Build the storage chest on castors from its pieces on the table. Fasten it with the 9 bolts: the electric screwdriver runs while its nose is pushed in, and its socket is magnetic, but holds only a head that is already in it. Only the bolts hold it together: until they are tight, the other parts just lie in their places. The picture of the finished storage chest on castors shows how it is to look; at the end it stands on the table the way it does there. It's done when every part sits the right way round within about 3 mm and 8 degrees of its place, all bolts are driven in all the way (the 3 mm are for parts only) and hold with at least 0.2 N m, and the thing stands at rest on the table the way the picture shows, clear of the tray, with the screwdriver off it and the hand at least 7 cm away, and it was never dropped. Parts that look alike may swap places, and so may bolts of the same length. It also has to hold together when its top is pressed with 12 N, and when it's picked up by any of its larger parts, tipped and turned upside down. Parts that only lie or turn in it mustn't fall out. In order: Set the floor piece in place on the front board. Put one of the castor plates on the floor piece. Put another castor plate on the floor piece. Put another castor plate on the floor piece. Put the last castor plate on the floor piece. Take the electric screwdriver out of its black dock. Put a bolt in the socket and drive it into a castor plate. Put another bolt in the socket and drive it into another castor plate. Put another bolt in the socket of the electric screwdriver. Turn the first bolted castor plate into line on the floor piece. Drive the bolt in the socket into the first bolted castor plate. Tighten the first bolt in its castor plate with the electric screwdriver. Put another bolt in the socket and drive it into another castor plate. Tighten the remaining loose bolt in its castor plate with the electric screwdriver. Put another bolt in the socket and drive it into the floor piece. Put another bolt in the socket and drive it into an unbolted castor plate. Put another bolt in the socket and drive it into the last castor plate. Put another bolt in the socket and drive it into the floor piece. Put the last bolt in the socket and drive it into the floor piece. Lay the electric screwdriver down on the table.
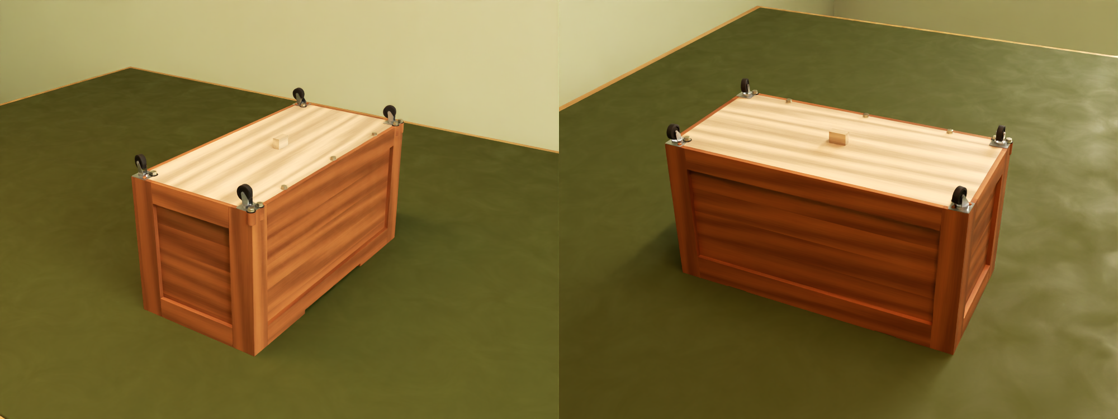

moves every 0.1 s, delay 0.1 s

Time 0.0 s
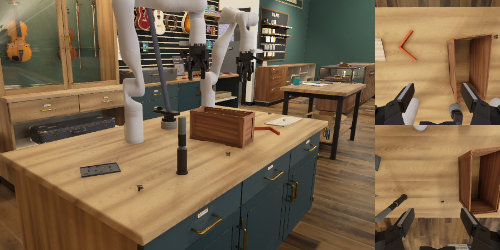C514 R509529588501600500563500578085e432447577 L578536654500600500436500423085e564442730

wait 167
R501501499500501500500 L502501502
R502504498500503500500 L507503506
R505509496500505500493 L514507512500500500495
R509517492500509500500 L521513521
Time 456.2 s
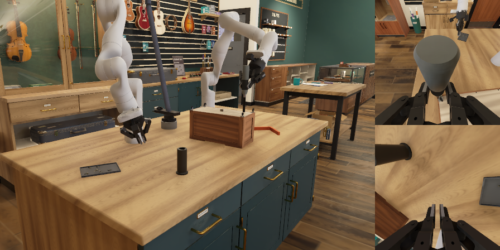C514 R452585534523591534405529486008e424456562 L567535596451564441423500564030e558453699

R482508494497516510500
R481508493496516510500
R482508494496517509500
R481507494496517509500
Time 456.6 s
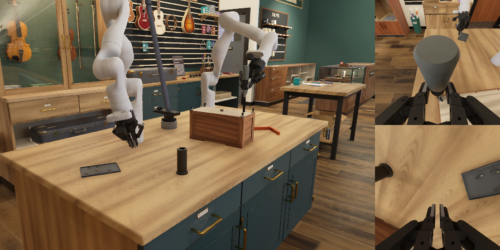C514 R444588531517595525402515509008e427454565 L567535596451564441423500564030e558453699

R481507494496517509500
R482507493495517508500
R481507494495518508500
R482506494494517508500
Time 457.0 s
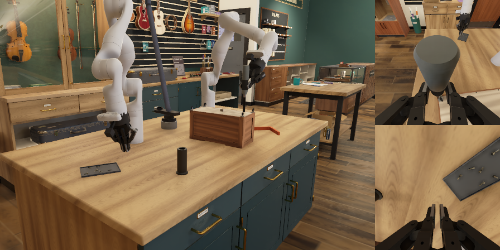C514 R436592528511598516406505533008e430453567 L567535596451564441423500564030e558453699

R483507494494517507500
R482508494494518506500
R482511495494518506500
R484514496495515505500
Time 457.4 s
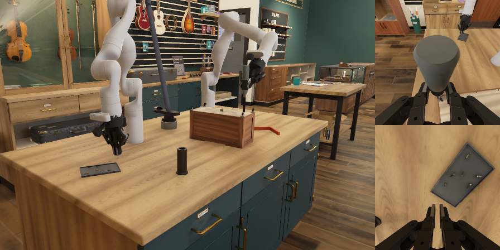C514 R428595525504600506417500556008e433452568 L567535596451564441423500564030e558453699

R488518497496511504500
R493519498497507503500
R497516499
R499510499
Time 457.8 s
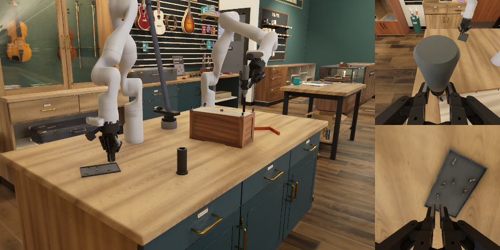C514 R424602524500600501426499568008e434455564 L567535596451564441423500564030e558453699

hold
hold
hold
R500500500
hold
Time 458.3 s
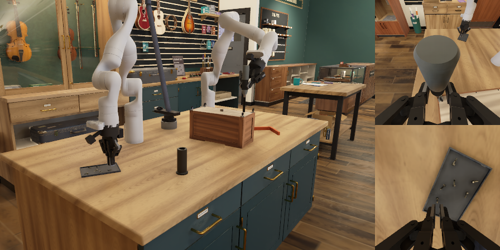C514 R424604524500600500426500568008e434456563 L567535596451564441423500564030e558453699

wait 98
L500500500
R500503500 L500503501
R499507500 L501506503
R500511501 L501508503500500501500
R501511500499500499500 L500507501
R501509499 L499505500
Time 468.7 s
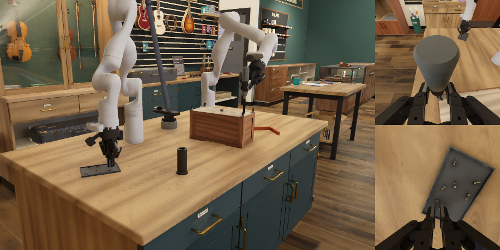C514 R424607524500600500426500568008e433458560 L568538597451564441423500564030e559454698

R499506500
L500501500
R500501500500500500503 L499501499
R500501500500500500503 L499502498
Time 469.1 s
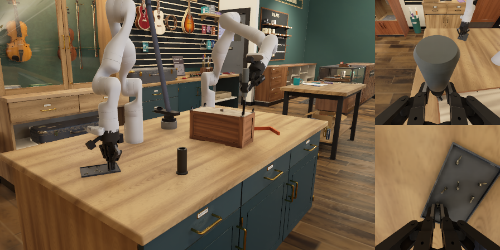C514 R424609524500600500426501568008e432458559 L567538597451564441423500564030e559454698

R500501500500500500503 L499503498
R500501500500500500503
R500501500500500500497
R500501501500500500489
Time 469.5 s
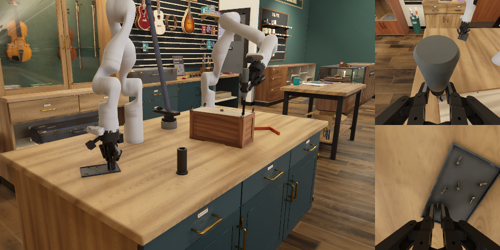C514 R424609524500600500426501568011e432459559 L567538596451564441423500564030e559454698

hold
hold
hold
hold
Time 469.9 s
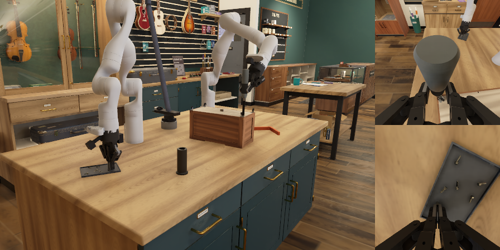C514 R424609524500600500426500568002e432458559 L567539596451564441423500564030e559454698

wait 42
R500500499
R501495499 L500498500
R502488499500499500500 L500496500
R505480501501495499500 L500495500
R508476504503491498500 L500495501
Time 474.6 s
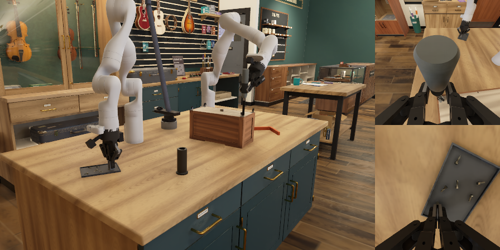C514 R424606524501600500425501567002e433456562 L567538596451564441423500564030e559454698

R512477507505487497500 L499498503
R514483509506484495500 L499500505
R515489510507482494500 L499502505
R514492511506482494500 L500502502
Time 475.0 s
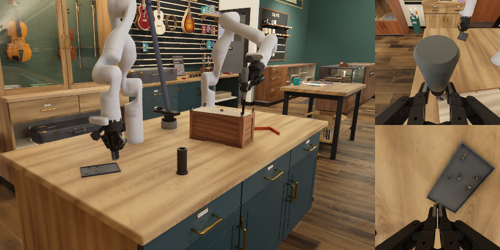C514 R429598527505600507414501550002e431453567 L567538597451564441423500564030e559453699

R515492511506482493500
R515492511505482492500 L501501499
R515491510505482492500 L501501498
R515491511505483492500 L502501498
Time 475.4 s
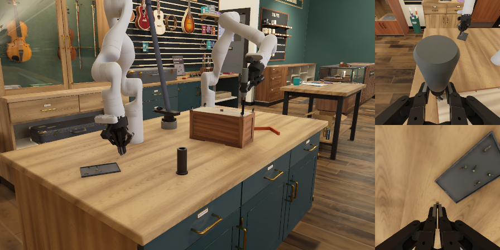C514 R436594532512598517404507526002e427453567 L567538597450564441423500564030e559453699

R516492510505483491500 L502501498
R516493510504483491500 L502501498
R516493510504483490500e487504495 L502502498
R516493510503484490500
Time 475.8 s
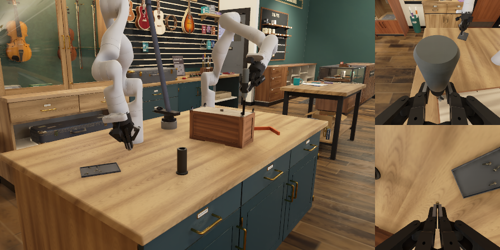C514 R443590536518595526402518502002e423454566 L568539597450564442423500564030e560454698

R516493511504484490500
R516492510503484490500
R515492509503484489500
R515492511503484488500 L500499500
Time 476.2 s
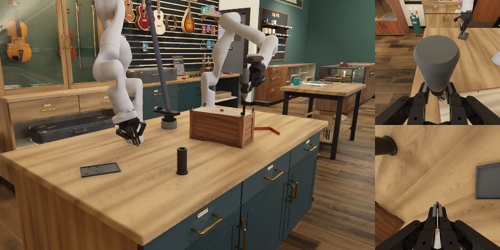C514 R449587540524591535408532480002e420456564 L568539596451564441423500564030e560454698

R515493511502484488500
R516492510501485488500
R516492511502485487500
R516491512502485487500
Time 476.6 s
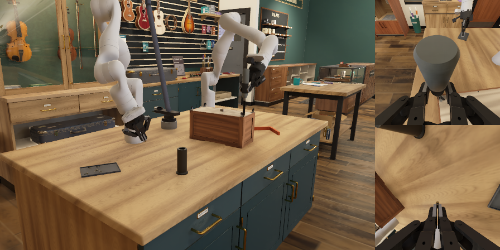C514 R456583545530585544421548461002e416458561 L568539596451564441423500564030e560454698

R515491511501486487500
R515491510501486486500
R516492509501486486500
R516493508501486486500
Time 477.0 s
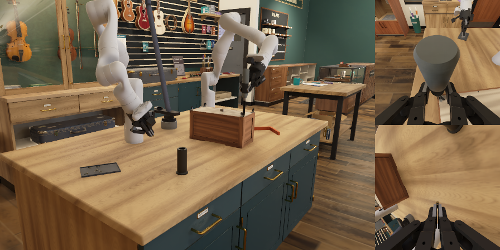C514 R462580550535578552442562446002e412461558 L568539596451564441423500564030e560454698

R517492509500487485500
R516492510500488485500
R516491511500488485500
R516490511500487484500
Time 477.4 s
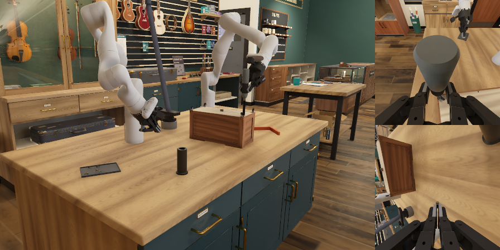C514 R469576554540570559468571437002e409465554 L568539596451564441423500564030e560454698

R516490510499488484500
R516491510499489484500
R516491510499489484500e487515489
R516491510499489483500
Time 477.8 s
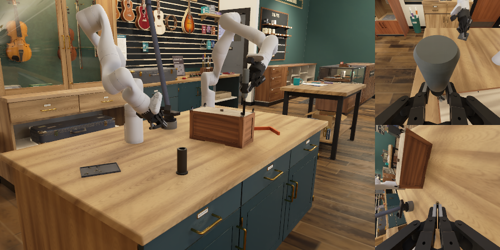C514 R476572558544562565496574433002e405470551 L568539596451564441423500564030e560454698

R515491510499490483500
R515492510499491483500
R516492510499491482500
R517492510498491482500
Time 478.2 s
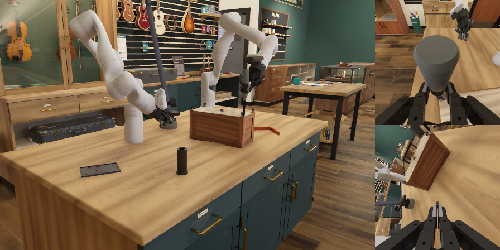C514 R482568562548552571524570433002e400477546 L568539596451564441423500564030e560454698

R516492510498492482500
R515491510498493482500
R515491510498493482500
R516490510497493482500
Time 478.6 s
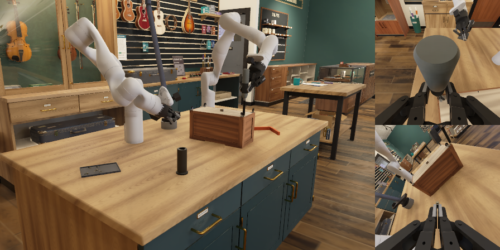C514 R489565567552541575549558435002e397485541 L568539596451564441423500564030e560454698

R516491511497494482500
R515491511498494481500
R514491510498495481500
R515491509497495481500
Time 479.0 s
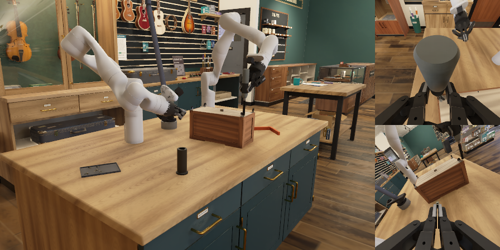C514 R495561571554530579568539438002e394494536 L568539596451564441423500564030e560454698

R515491509497496481500
R515491510497496481500
R516489512497497481500
R519488514497498482500
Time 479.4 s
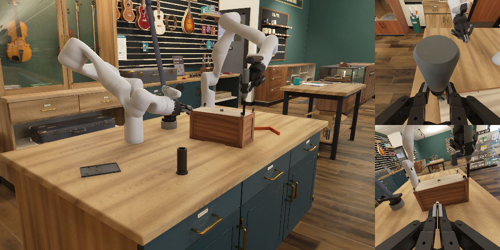C514 R502557575555519581580516442002e393505532 L568539596451564441423500564030e560454698

R520490517498499486500
R519494520499499491500
R514497518499500496500
R508498513
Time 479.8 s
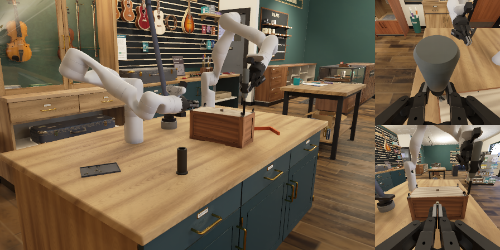C514 R510553583556511582583499444002e396511529 L568539596451564441423500564030e560454698

R503499506
hold
R500500500
hold
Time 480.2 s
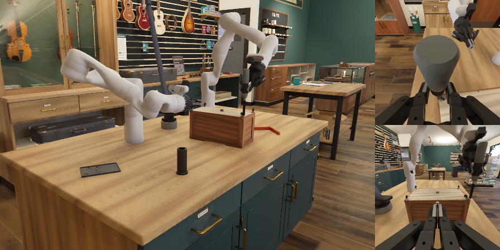C514 R511553585557511582582499443002e396510529 L568539596451564441423500564030e560454698

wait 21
L500498500
L499496500
L499495501
L499495501
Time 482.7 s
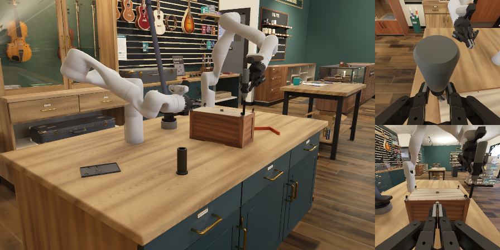C514 R511553585557511582582499443002e396510529 L568538596451564441423500564030e559454698

L498498504
L497500505
L498502504
L499502501
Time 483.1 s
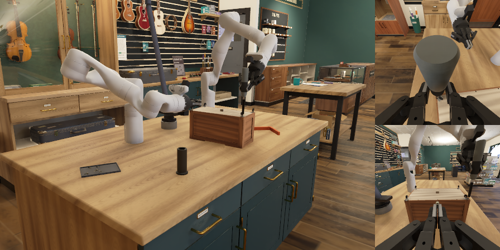C514 R511553585557511582582499443002e396510529 L567538598451564441423500564030e559453699

L500501500
L501500498
hold
L501501498
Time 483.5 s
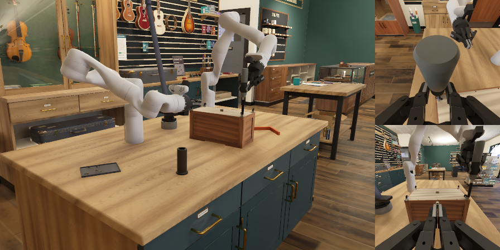C514 R511553585557511582582499443002e396510529 L567538597451564441423500564030e559453699

L501501498
L502501498
hold
L502502499e498502496
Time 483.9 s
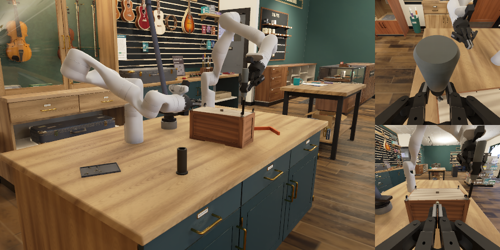C514 R511553585557511582582499443002e396510529 L567538597450564441424500564030e559454698

hold
hold
hold
hold
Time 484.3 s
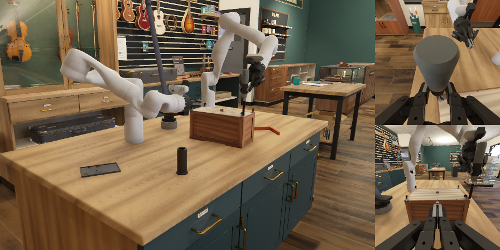C514 R511553585557511582582499443002e396510529 L567539596450564441423500564030e559454697

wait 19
L500499500
L500497500
L500496500
L500495500
hold
